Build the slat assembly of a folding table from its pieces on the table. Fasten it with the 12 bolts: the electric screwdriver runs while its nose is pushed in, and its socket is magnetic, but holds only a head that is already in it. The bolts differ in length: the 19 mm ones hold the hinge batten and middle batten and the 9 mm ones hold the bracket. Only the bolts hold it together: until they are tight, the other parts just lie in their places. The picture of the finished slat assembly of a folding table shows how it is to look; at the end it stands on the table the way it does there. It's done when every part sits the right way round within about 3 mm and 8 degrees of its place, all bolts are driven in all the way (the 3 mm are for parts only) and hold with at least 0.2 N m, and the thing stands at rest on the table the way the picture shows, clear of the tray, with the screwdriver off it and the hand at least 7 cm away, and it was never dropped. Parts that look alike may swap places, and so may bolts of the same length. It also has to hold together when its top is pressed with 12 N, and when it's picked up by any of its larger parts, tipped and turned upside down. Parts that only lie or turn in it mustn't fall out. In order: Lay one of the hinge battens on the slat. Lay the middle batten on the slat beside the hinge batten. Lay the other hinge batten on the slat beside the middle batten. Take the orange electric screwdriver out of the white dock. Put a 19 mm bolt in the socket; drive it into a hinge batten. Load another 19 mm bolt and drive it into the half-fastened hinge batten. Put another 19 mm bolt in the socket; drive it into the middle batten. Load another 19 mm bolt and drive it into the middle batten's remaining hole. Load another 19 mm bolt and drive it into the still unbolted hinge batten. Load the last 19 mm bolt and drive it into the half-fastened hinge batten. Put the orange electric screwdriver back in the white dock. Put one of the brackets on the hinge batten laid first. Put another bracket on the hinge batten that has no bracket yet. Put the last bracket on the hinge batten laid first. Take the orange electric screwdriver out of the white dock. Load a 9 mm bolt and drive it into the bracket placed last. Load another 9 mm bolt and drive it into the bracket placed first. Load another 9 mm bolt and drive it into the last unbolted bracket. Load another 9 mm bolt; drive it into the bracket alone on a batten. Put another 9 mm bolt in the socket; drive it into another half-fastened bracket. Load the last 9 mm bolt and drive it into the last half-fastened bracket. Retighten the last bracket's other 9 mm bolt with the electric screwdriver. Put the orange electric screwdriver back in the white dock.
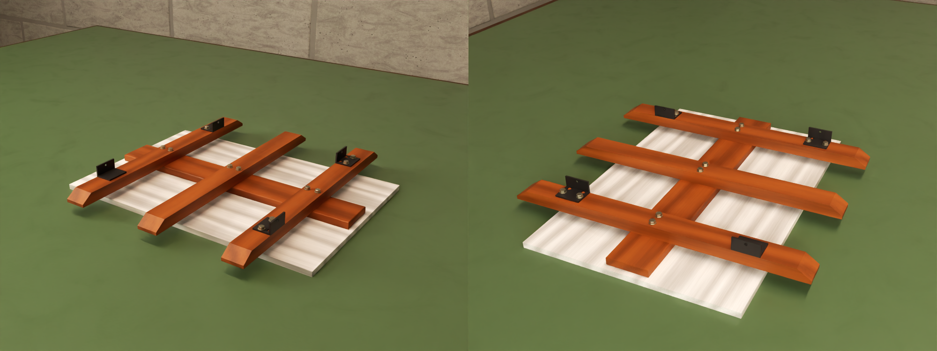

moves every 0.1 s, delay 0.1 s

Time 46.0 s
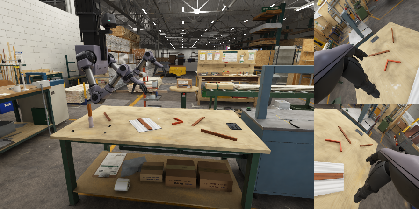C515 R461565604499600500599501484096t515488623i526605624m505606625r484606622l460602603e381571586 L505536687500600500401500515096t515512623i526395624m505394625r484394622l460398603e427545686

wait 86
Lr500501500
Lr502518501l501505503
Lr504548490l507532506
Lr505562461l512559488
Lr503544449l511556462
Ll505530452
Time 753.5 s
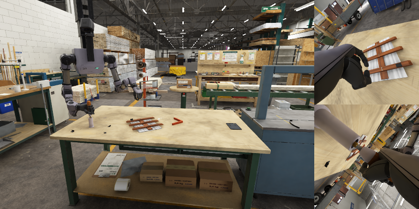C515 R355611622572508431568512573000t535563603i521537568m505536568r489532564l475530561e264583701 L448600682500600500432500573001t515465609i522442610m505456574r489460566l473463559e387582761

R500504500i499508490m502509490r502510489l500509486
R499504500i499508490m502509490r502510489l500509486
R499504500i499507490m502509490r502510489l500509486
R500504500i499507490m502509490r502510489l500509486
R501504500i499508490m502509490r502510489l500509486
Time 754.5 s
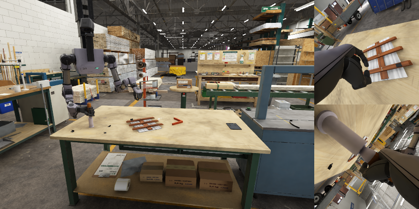C515 R355616622572508431568512573000t535563603i521537568m505536568r489532564l475530561e265584701 L448600682500600500432500573001t515465609i522442610m505456574r489460566l473463559e387582761

R500506501i499508490m503509490r502510489l500509486
R499504500i499508490m503509490r502510489l500509486
R500502500i499508490m503509490r502510489l500509486
Ri499508490m503509490r502510489l500509486
Ri499508490m503509490r502510489l500509486
Ri499508490m503509490r502510489l500509486
Ri499508490m503509490r502510489l500509486
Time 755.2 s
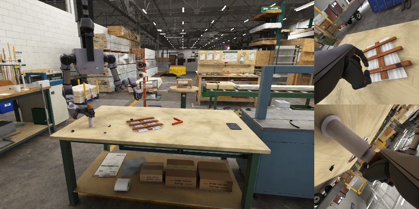C515 R355619622572509431568512573000t535563603i521537568m505536568r489532564l475530561e266584701 L448600682500600500432500573001t515465609i522442610m505456574r489460566l473463559e387582761

R500501499t499501500i500501500m500503497r500503497l499504495
Rt499493509i499497516m500500503r500502500
Rt496472520i500511544m500510531r500502516l500501504
R500500499499500499500t488444522i503545557m500535551r499526548l499509530
Rt484444513i506571541m500567549r496559555l492540546
Rt487459502i504551514r495569537l486568534
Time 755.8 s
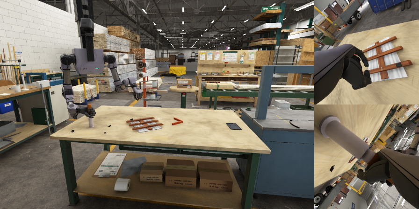C515 R355619622572509431568512572000t532536623i521547613m505544600r490534585l475530572e266584701 L448600682500600500432500573001t515465609i522442610m505456574r489460566l473463559e387582761

Rt490474495i502525498m500530505r496544510l487561510
Ri501508498m500513499r499516499l493534494
Ri501506498m500507499r499510498l498510495
Rr499508499l499504498
R496501505
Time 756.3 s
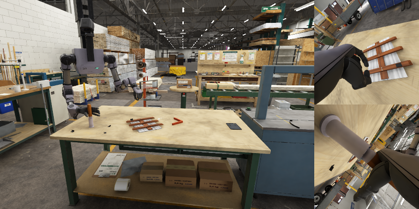C515 R355619622572508431568512572096t516488623i526604625m505604626r484600623l461599605e266584701 L448600682500600500432500573001t515465609i522442610m505456574r489460566l473463559e387582761

R491501514
R482501525
R473500534
R468499537
R467498537
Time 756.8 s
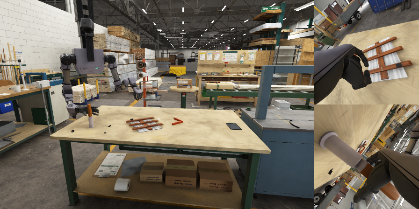C515 R348619631572508431568512572096t515488623i526602626m505606625r484606622l460602603e260582709 L448600682500600500432500573001t515465609i522442610m505456574r489460566l473463559e388582761

R470498532
R475499527
R484499518
hold
R499500501
